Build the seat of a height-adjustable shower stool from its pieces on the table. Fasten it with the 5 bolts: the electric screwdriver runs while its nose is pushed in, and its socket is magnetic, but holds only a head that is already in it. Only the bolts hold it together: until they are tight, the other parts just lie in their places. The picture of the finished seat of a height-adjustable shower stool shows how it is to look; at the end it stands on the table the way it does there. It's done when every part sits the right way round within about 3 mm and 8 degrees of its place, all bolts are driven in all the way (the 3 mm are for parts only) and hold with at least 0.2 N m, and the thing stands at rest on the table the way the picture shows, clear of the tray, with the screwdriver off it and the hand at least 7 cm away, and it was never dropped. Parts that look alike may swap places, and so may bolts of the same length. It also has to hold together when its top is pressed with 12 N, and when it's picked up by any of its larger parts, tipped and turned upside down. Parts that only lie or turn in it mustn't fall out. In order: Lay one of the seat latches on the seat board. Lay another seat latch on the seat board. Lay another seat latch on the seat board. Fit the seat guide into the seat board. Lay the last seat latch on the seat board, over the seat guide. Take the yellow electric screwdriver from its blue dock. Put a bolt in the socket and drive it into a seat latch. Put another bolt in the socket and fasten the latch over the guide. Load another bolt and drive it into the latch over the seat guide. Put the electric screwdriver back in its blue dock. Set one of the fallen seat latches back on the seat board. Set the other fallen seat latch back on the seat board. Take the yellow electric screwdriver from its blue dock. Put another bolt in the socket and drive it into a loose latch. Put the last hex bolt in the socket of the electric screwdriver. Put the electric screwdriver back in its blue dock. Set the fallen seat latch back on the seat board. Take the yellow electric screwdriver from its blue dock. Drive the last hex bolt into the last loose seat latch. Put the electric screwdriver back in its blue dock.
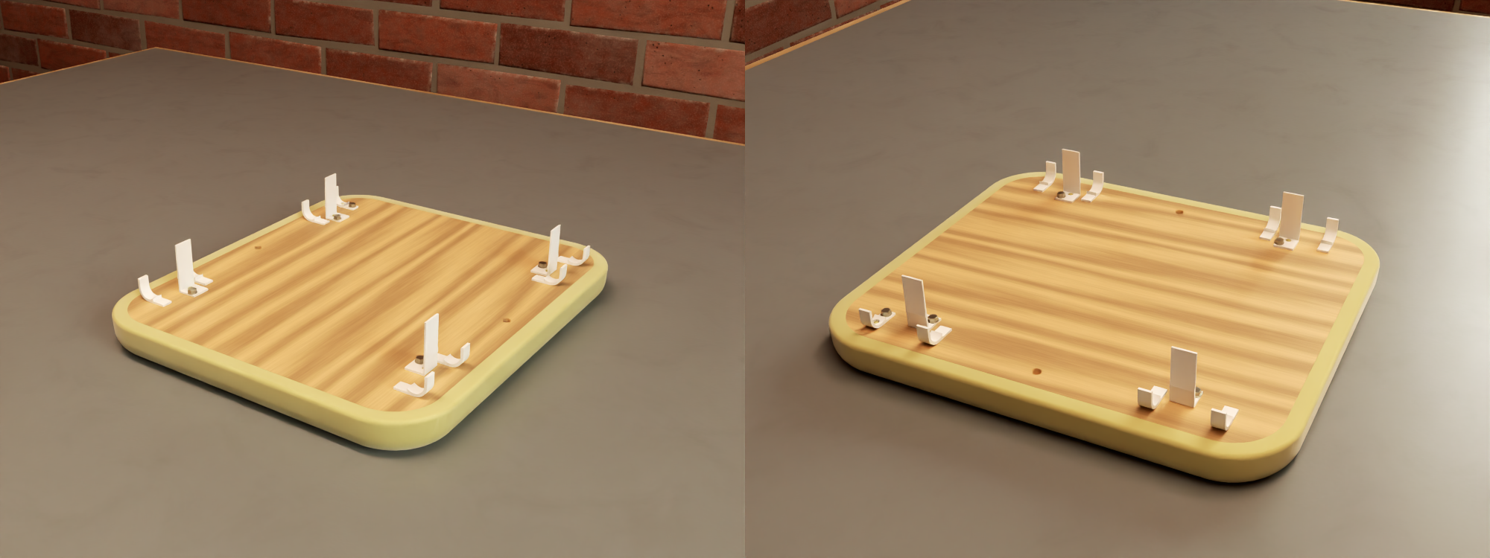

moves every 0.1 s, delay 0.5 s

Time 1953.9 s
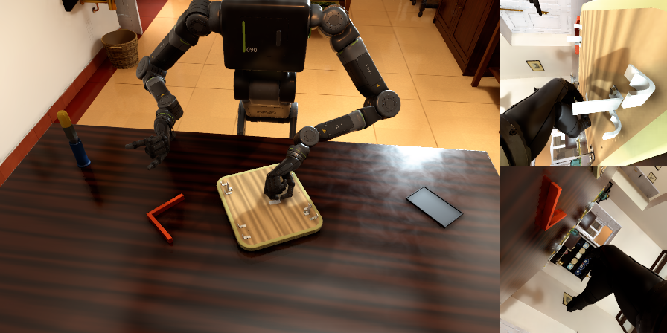C542 R414694472428501430570508429071t515488623i516605623m506543574r490540566l479539560e401688593 L523725455508563423596515522000t518463607i519444608m506456574r490460566l479461559e612687528

Lt500497497i500504497m500500498r500499498l500499498
Lt501495496i501507496m500500497r500500497l501500497
Li501506497m500500497r500500497l501500497
Lt501494497m500500497r500500497l501500497
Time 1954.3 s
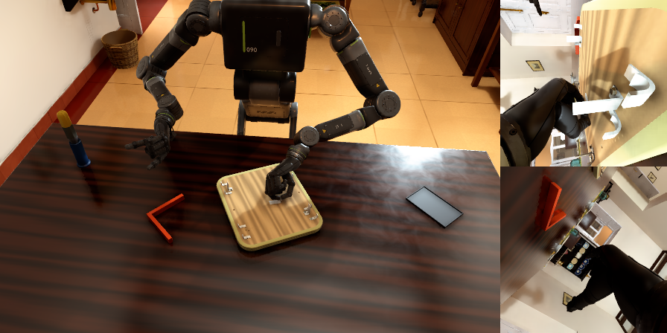C542 R414694472428501430570508429071t515488623i516605623m506543574r490540566l479539560e401688593 L523725455508563423596515522000t518462607i520448609m506456574r490460566l479461559e612687528

Lm500500497r500500497
Lm500500497r500500497l500500498
Lm500500497r500500497l500500498
L501498499m500500497l500500498
